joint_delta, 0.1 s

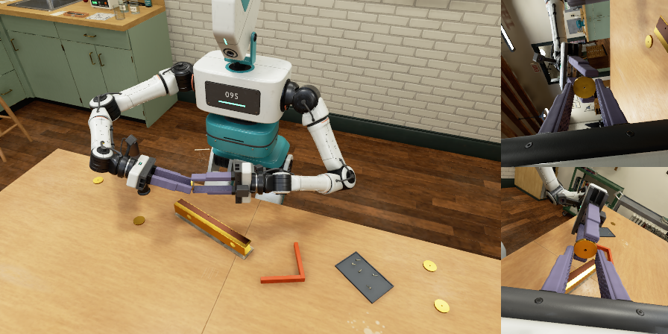R joints 78 40 -80 81 -30 68 -97, 468 -13 208, -27 91 -32, 90 36 25, 38. L joints 17 37 -25 120 -83 37 -136, 458 8 214, 36 -93 0, 0 0 -100, 38. Torso joints 278. Base. Camera 1102 401 895, -73 -25 -64, -34 94 2

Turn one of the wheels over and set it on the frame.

R500500500500499500500516 L499499501500503499496462 B500500500
